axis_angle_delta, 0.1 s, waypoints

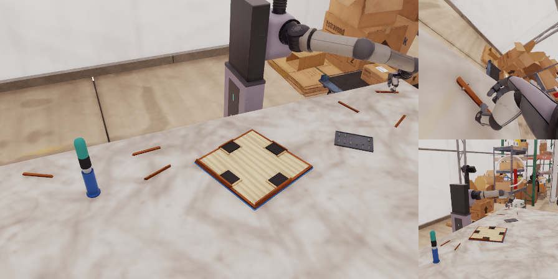R 513 -346 19, 0 1 -100, 40 92 1, 10, tips 15 23 91, 14 56 91, 5 37 62, -8 34 55. Base. Camera -863 -1484 914, 28 74 -61, 93 -36 0

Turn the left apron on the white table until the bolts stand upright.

position: -0.8 0.3 -2.1; rotation: -0.22 0.97 0.08 0.1; thumb: 0.0 0.0 0.0; index: 0.0 0.0 0.0; middle: 0.0 0.0 0.0; ring: 0.0 0.0 -0.1
base: 0.0 0.0 0.0
